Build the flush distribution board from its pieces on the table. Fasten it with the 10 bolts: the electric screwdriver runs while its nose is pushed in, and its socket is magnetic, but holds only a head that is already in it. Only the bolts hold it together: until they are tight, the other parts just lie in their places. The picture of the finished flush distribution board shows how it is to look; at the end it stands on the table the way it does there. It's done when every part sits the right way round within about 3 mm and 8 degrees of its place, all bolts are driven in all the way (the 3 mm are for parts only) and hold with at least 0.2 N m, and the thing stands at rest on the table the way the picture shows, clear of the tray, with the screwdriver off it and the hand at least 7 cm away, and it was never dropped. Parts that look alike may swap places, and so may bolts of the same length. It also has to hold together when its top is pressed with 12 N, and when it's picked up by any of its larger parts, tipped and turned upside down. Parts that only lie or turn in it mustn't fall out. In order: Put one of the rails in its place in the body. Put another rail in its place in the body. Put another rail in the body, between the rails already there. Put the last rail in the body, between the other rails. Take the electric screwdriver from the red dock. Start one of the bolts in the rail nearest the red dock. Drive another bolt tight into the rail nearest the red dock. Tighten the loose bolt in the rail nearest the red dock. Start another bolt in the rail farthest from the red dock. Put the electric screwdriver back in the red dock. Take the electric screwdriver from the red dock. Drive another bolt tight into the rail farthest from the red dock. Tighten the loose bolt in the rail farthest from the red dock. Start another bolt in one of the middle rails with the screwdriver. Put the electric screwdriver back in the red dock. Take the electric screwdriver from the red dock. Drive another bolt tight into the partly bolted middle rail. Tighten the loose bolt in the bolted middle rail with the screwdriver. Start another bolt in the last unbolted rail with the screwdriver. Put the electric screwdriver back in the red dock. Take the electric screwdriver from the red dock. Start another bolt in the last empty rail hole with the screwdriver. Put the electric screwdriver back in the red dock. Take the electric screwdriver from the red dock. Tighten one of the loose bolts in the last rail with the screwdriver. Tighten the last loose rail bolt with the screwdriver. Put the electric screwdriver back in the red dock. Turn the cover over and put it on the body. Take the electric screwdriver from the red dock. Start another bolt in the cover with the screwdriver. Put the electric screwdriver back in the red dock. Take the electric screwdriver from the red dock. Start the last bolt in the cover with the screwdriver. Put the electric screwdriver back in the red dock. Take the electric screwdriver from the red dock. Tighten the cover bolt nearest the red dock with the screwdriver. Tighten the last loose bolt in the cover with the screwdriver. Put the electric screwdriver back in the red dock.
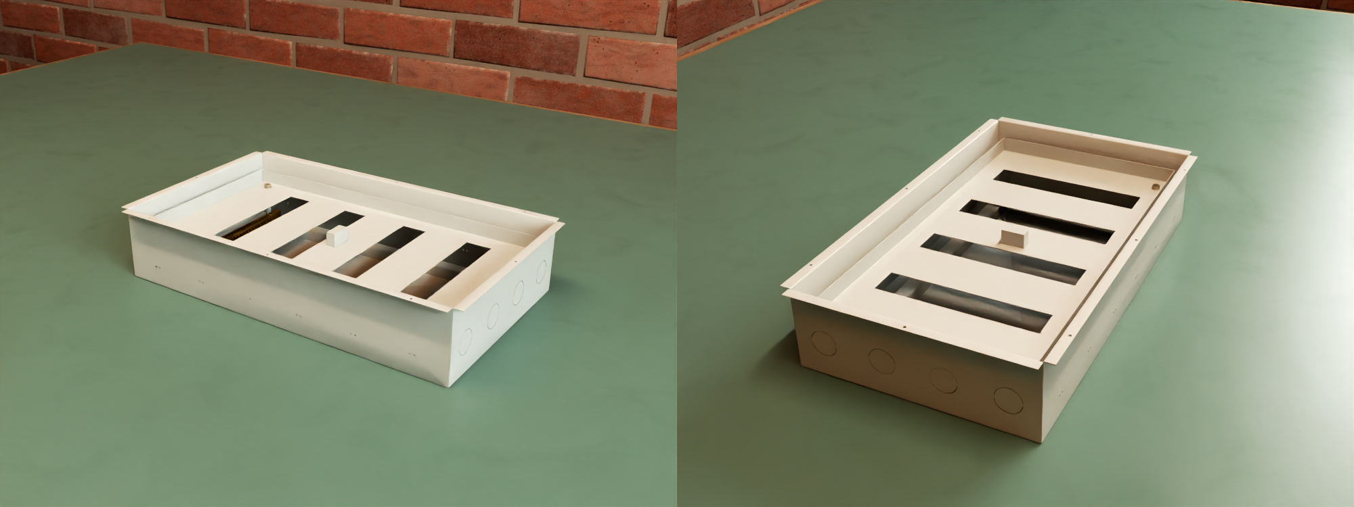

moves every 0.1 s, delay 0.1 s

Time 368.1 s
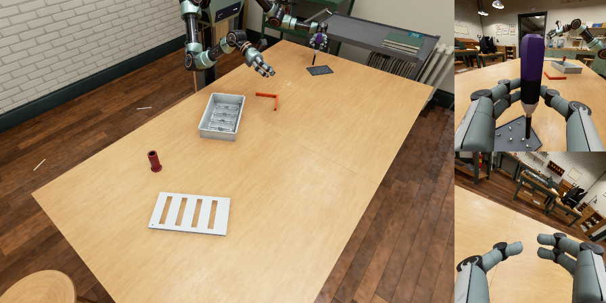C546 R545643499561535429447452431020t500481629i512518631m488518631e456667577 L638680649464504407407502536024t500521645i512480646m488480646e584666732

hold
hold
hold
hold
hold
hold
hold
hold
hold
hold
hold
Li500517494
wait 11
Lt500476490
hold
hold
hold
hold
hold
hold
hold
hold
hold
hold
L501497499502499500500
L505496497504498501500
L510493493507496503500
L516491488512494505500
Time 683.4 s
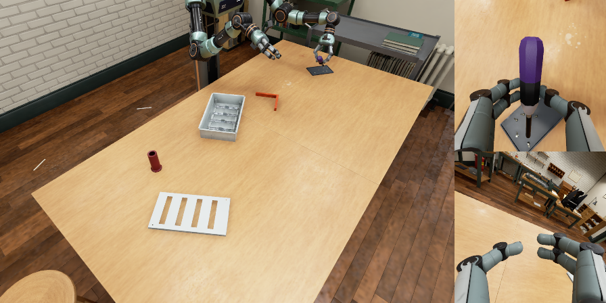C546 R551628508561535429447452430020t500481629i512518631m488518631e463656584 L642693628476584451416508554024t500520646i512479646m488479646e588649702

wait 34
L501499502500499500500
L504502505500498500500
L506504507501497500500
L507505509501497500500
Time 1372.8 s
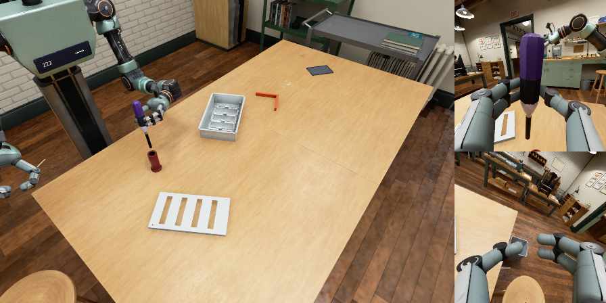C546 R373628342560535428446452431020t500481629i512518631m488518631e286656419 L420653439466493406407514533024t500521645i512479647m488479646e381673545

hold
hold
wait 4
B500502500
B500509500
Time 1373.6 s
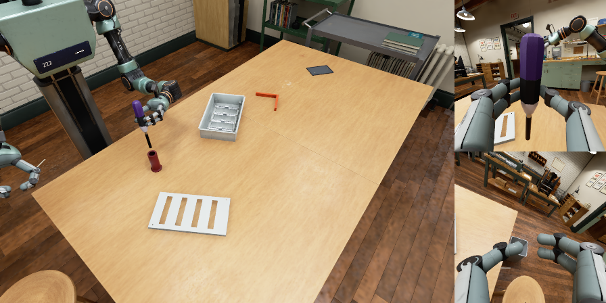C546 R373628342560535428446452431020t500481629i512518631m488518631e286656419 L420653439466492406407514533024t500521645i512479647m488479646e381673545

B500521500
Lt500477491 B500533500
B500543500
B500553500
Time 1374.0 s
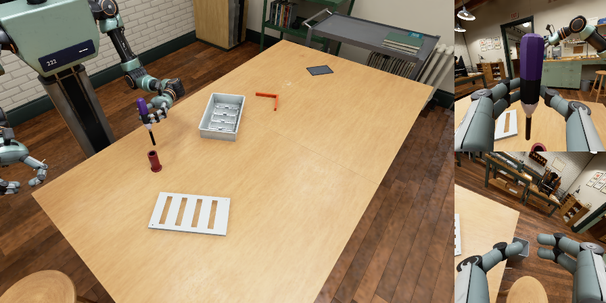C546 R378628347560535428446452431020t500481629i512518631m488518631e292656425 L425653444466492406407514533024t500521645i512479647m488480646e386673551

Lt500477490m500518493 B500558500
B500562500
B500564500
B500560500
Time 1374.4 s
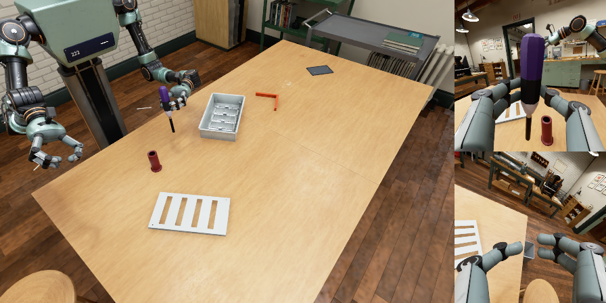C546 R395628367560535428446452431020t500481629i512518631m488518631e308656444 L442653464466492406407514533024t500521646i512480647m488480646e403673570

B500559500
L499498501 B500552500
B500544500
B500533500
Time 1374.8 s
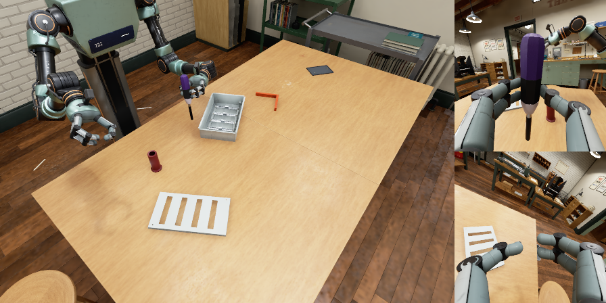C546 R412628387560535428446452431020t500481629i512518631m488518631e325656464 L459653484466492406407514533024t500521646i512480647m488480646e419673589

B500522500
B499511500
hold
hold
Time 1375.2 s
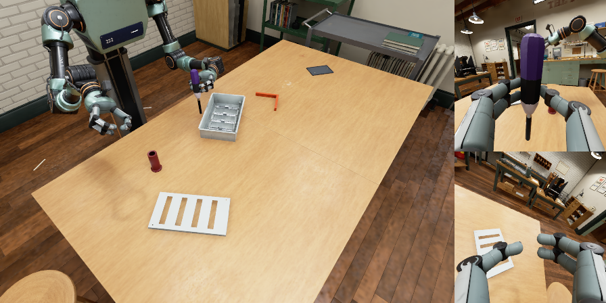C546 R419628395560535428446451431020t500481629i512518631m488518631e332656472 L467653492466492406407514533024t500521646i512480647m488480646e426673598

hold
hold
hold
hold
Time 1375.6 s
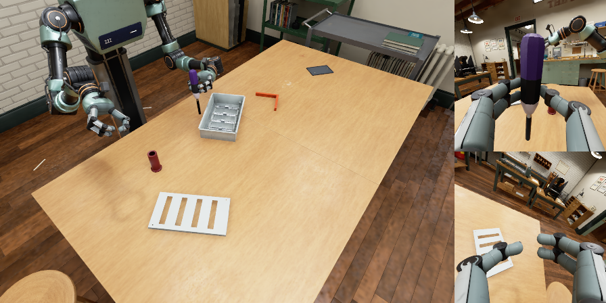C546 R418628394560535428446452431020t500481629i512518631m488518631e331656472 L465653491466492406407514533024t500521646i512480647m488480646e426673597

hold
hold
hold
hold
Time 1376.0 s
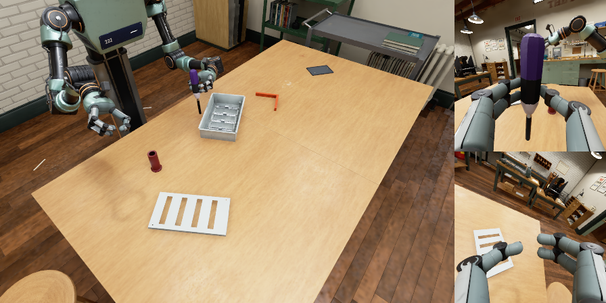C546 R419628394560535428446452431020t500481629i512518631m488518631e331656472 L466653492466492406407514533024t500521646i512480647m488480646e426673598

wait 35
Lt500476490m500517493
hold
L500499502
L502501505501499500500
L505504510502497501500
L508509517503494502500
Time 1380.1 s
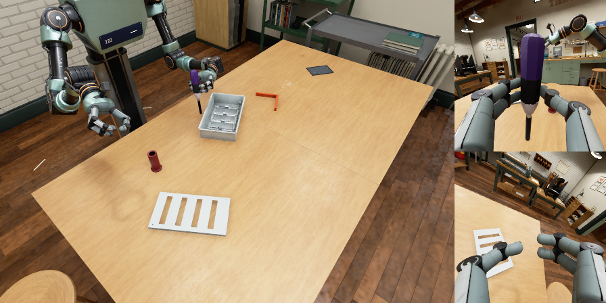C546 R419628394560535428446452431020t500481629i512518631m488518631e331656472 L467653493467493406406514532024t500521646i512480647m488480646e426673598

L512514524504492503500
L514517532505490504500
L515519536506489504500
L512517535505489503500
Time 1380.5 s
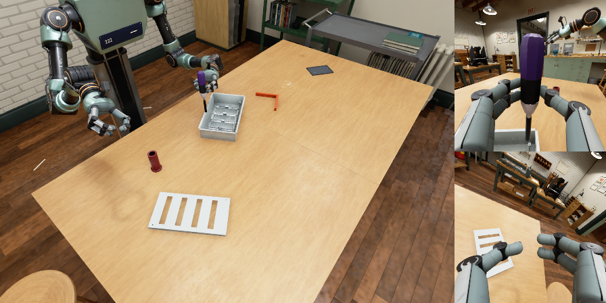C546 R419628394560535428446452431020t500481629i512518631m488518631e331656472 L473661504480499402402507520024t500521646i512480647m488480646e425676610

L509512529504491503500
L506509522503494502500
L503505514502496501500
L500501506
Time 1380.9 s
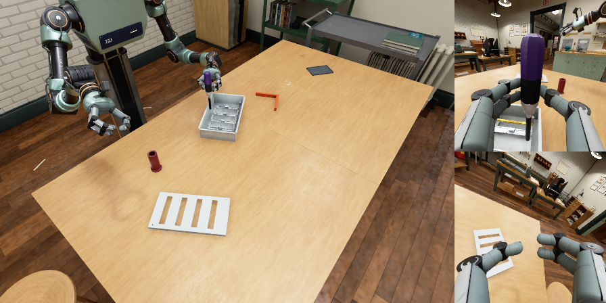C546 R419628395560535428446452431020t500481629i512518631m488518631e331656472 L477667515491504400400502509024t500521646i512480647m488480646e423676626

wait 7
Lm500517494
hold
hold
hold
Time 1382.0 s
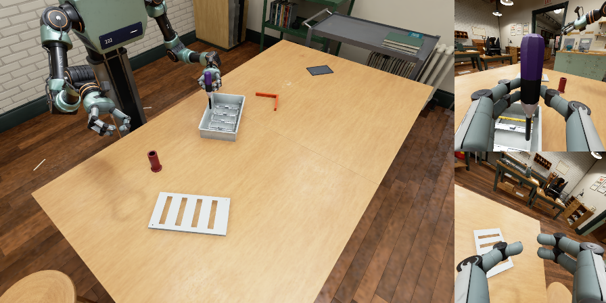C546 R419628394560535428446452431020t500481629i512518631m488518631e332656472 L477667516492505400400502508024t500521646i512480647m488480646e423676627

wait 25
L500500501
L500503502
L499507502
L499514501
L499520501499500501500
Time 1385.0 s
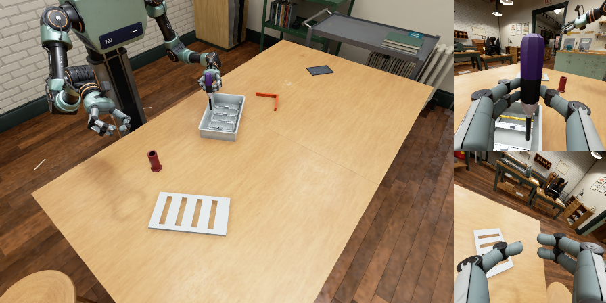C546 R419628394560535428446452431020t500481629i512518631m488518631e332656472 L477669516492505400400502508024t500521646i512480647m488480646e423676628

L499523501t500476489
L499522501499500500500
L499519501
L499513501
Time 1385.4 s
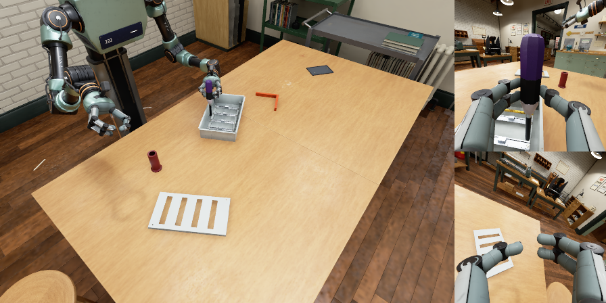C546 R419628394560535428446452431020t500481629i512518631m488518631e332656472 L477679516492503400400501508024t500521645i512479647m488480646e420677626

L499507501
L500502501t500477490
L500500501
hold
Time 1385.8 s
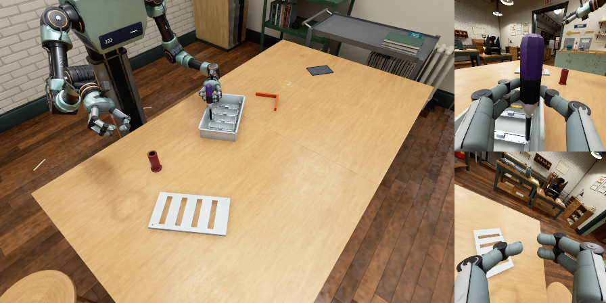C546 R419628394560535428446452431020t500481629i512518631m488518631e332656472 L477683516492503400400501508024t500521645i512479647m488479646e420677626

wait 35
L499499501
L498500501
L498501501
hold
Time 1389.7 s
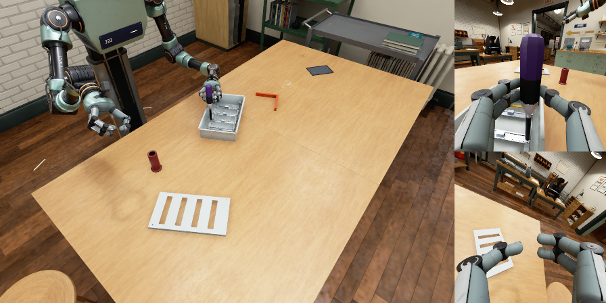C546 R419628394560535428446452431020t500481629i512518631m488518631e332656472 L477684516492504400400501508024t500521645i512479647m488479646e420677626

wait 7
L499499501
L499500501
L499502501
L500503501
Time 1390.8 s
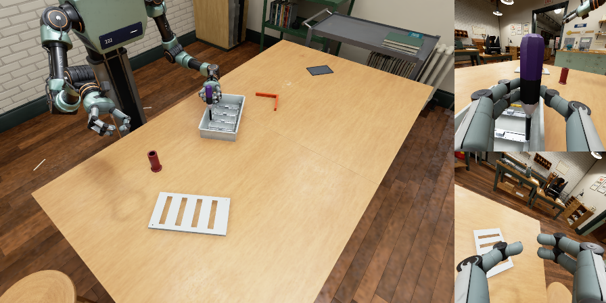C546 R419628394560535428446452431020t500481629i512518631m488518631e332656472 L477685516492503400400501508024t500521645i512479647m488479646e419677626

L500504502
L500505502
L500506502
hold
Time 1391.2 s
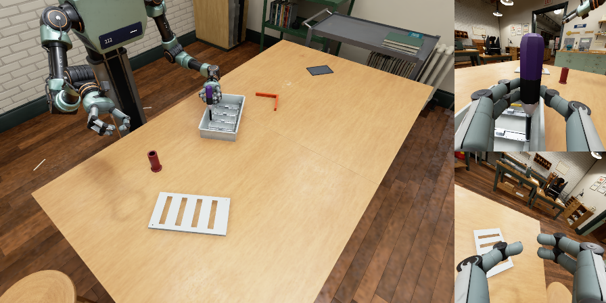C546 R418628395560535428446452431020t500481629i512518631m488518631e332656472 L477685516492503400400502508024t500521645i512479647m488479646e420677625

hold
L499504501
hold
L500504502
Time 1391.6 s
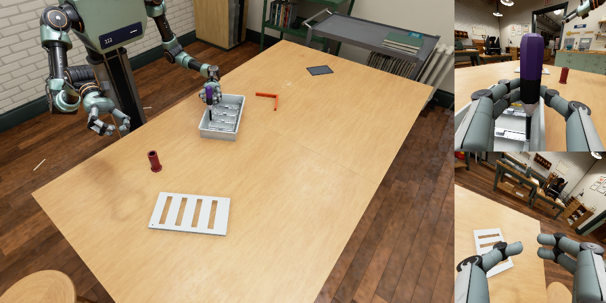C546 R418628395560535428446452431020t500481629i512518631m488518631e332656472 L477686516492503400400502508024t500521645i512479647m488479646e419677625

L500504502
hold
hold
hold
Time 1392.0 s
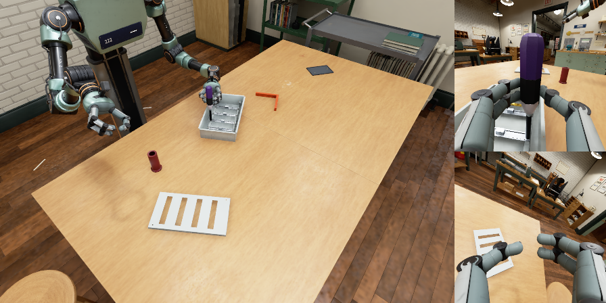C546 R418628395560535428446452431020t500481629i512518631m488518631e332656472 L477686516492503400400502508024t500521645i512479647m488480646e420677625

L499504502
hold
hold
hold
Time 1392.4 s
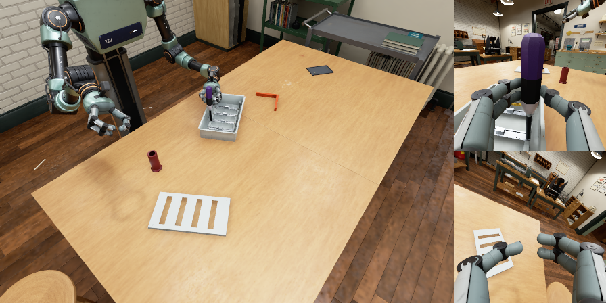C546 R418628394560535428446452431020t500481629i512518631m488518631e332656472 L477686516493503400400501507024t500521646i512480646m488480645e419677625

Lm500516495
L499503502t500474488i500516495m500514496
Lt500474488
Lt500476489i500519493m500517494
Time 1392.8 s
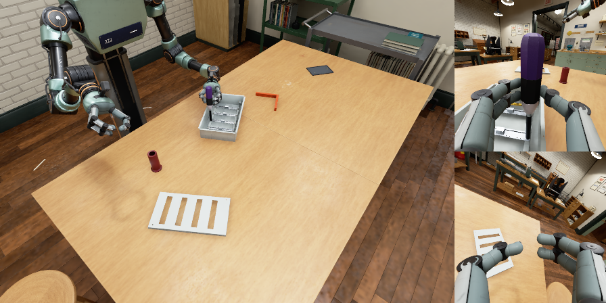C546 R418628395560535428446452431020t500481629i512518631m488518631e332656472 L477686516493503400400501507024t500521646i512479647m488480646e419677625

Lt500477490
hold
hold
hold
